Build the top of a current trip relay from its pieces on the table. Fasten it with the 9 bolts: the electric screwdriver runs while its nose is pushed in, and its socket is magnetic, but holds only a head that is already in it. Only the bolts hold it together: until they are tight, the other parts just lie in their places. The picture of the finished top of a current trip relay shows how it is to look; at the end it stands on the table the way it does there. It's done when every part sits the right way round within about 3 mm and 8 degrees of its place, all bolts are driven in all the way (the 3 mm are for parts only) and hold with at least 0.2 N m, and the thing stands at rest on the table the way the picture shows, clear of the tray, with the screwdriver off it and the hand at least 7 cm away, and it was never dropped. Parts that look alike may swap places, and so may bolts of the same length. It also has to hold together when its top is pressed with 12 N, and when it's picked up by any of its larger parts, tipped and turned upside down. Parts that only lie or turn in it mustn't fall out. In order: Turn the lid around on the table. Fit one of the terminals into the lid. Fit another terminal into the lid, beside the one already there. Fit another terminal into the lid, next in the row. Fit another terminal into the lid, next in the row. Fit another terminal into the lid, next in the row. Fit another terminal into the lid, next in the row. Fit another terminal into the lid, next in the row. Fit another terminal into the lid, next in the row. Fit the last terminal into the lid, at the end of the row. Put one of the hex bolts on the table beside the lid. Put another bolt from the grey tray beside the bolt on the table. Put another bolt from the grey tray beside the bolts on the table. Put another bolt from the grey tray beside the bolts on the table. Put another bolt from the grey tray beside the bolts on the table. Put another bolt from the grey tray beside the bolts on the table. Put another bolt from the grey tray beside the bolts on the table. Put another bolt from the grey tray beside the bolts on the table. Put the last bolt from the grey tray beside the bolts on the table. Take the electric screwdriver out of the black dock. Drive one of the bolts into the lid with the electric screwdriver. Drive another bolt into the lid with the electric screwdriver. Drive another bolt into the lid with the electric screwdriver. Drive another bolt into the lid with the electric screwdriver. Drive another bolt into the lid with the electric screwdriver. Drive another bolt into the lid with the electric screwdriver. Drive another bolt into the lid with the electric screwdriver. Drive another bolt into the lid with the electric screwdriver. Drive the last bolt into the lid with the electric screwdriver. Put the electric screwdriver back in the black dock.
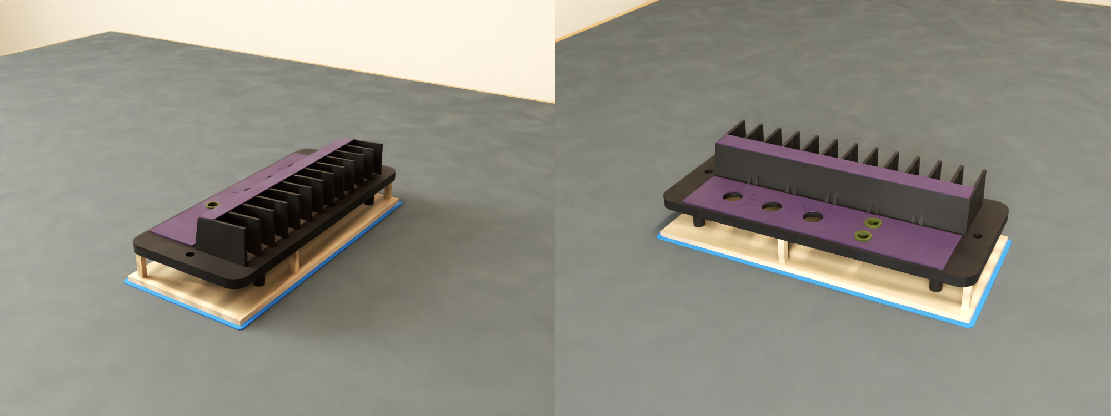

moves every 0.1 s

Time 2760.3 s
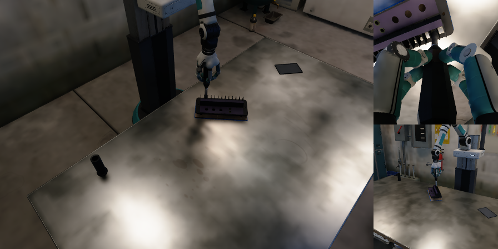C549 R523692491500600503481497598025t500479644i520493645m512516645r488517645l479493644e497545540

R498505502t501528481
Rt501528481
R498506502t501528481
Rt501528481
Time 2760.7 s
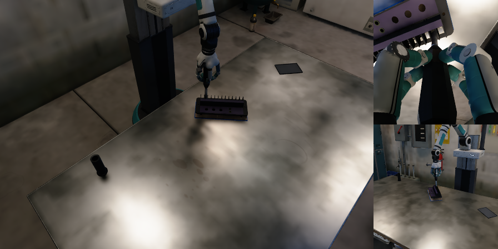C549 R523692491500600503481497598025t500479644i520493645m512516645r488517645l479493644e497545540

Rt501528481
Rt501528481
Rt501528481
Rt501528481
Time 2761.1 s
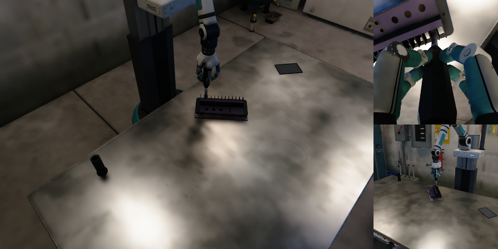C549 R523693491500600503481497598025t500479644i520493645m512516645r488517645l479493644e497545540

R499506502t501528481
Rt501528481
Rt501528481m475472472
Rt501528481
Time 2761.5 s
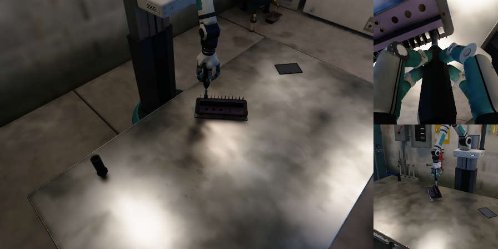C549 R523693491500600503481497598025t500479644i520493645m512516645r488517645l479493645e497546540

R498506502t501528481
Rt501528481
Rt501528481
R498506502t501528481
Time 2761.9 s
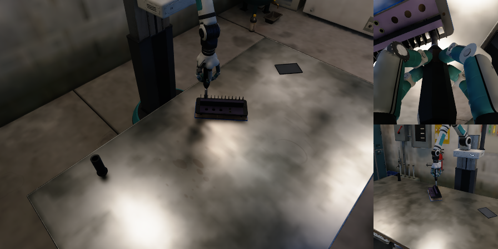C549 R523693491500600503481497598025t500479644i520493645m512516645r488517645l479493645e497546540

Rt501528481r524473474
R498506502t501528481i461509468m473473471l540502470
Rt501527481i461514468m466476470r515470475l538498472
Rt502527481i462517468m462478469r509467476l535495474
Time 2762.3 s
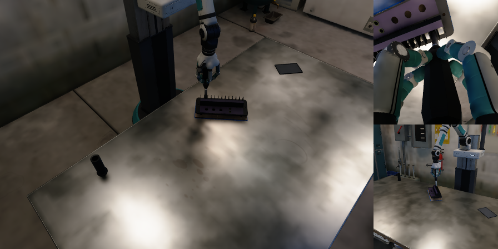C549 R523693491500600502480498598027t500479644i521487645m521512645r497520644l483495643e497546540

R498506502t502527481m462478469
Rt502528481i460515466m466476469l536501472
Rt502528481i462511468m473474471r522470473l533514473
Rt502527481i466505471m486469474r535474470l525528477
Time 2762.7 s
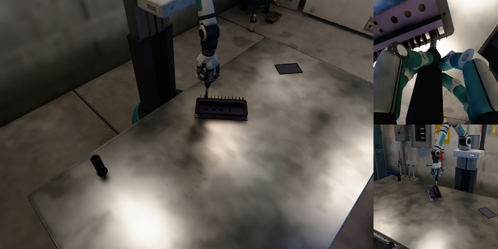C549 R523694491501600503481497598030t500481642i512501640m496520641r472510644l489479641e497546539

Rt501526482i469499474m494467476r543479469l522532479
Rt501523484i471496477m498466478r544481471l519533481
R498500502500500501500t501518489i476492484m502470484r542487478l512532487
R499497502499500501500t500512494i482493490m502477490r531485484l510522492
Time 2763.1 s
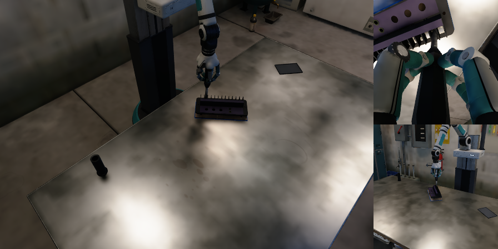C549 R523693491501600503481497598027t500481643i516495643m507519645r482518646l486483643e497546539

R500495501498500501500t500505497i491500495m495491496r508493496l505506497
R500494501497500501500t500500499i497510498m491499498r490493500l502497499
R500495500t500500499i499512498m489500498r489494500l501497499
Rt500500499m495498498r494496499l501498499
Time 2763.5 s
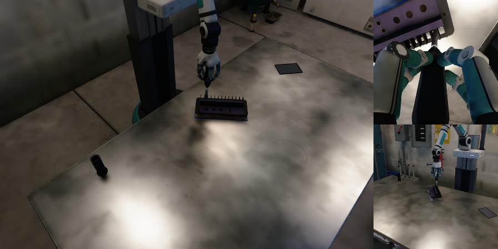C549 R524691491500600501481499598033t500480643i516496643m504523645r475517647l485481643e497544541

Ri499504498m496499498r498498499l501499499
Rt500498499i501503498m497501497r497499498l500498498
Rt500491501i509499500m504506498r498505499l491500500
Rt500488503i517494502m511510500r501510499l485502502
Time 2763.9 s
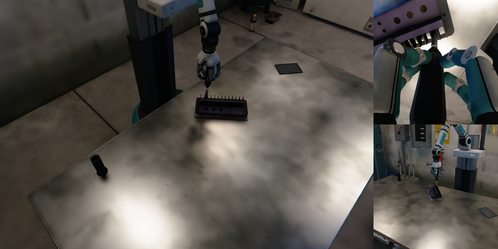C549 R524691491500600500481500598040t500475643i519498642m504525643r472517645l482480642e497544542

Rt500489504i517492504m517507503r504511501l483505504
Ri511493503m513503503r506508501l489506503
Rt500497501i504496502m509499502l494507502
Ri501498501r503502500
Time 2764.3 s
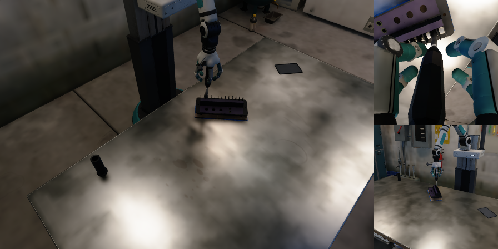C549 R524691491500600500481500598053t500466646i533490646m519529646r478527646l467487646e497544542

Rt500499500r502501500
hold
hold
hold
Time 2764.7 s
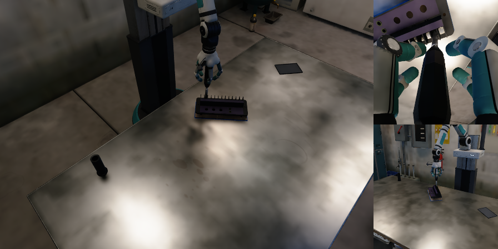C549 R524691491500600500481500598053t500466646i533490646m520529646r479528646l467489646e497544542

Ri501499500m501500500r500501500
Rt500503500i497500500m499497500r502498500l503502500
R499500501t500506500i494502500m497495500r504495500l506503500
R500500501t500509500i491503500m494492500r506492500l509503500
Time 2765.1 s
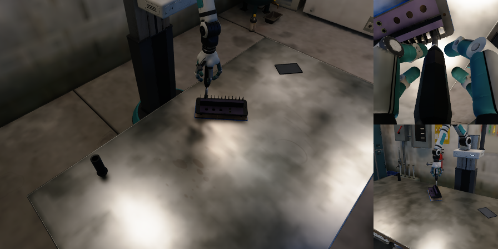C549 R524691491500600500481500598049t500468646i531490646m519527646r480527646l469490646e497544541

Rt500511500i490504500m493491500r507491500l511503500
R500498501t500511500i489503500m493491500r507491500l511503500
R499497501t500503499i495502498m497496498r503496498l506502498
R499496501t500512492i482506489m489484489r512483488l518506488
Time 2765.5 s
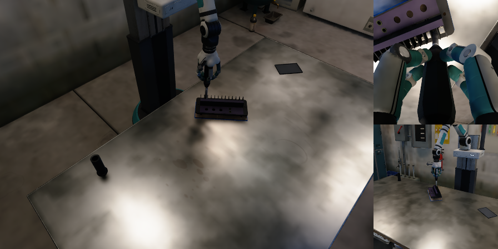C549 R524691492500600500481500598032t500477647i522493646m514519647r486520647l478493647e497544542

R499495501t500524483i469510476m480473475r520471474l532511475
R499493501t500529480i464512470m477468469r523467468l537512469
R499491501
R499493501i466512472m479470472r522468470
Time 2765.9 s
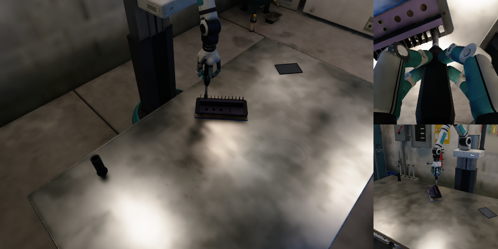C549 R524689492500600500481500598027t500479645i519493644m512517644r487519645l480493645e496543543

R499496500
hold
Rr521467470
hold
Ri467513473
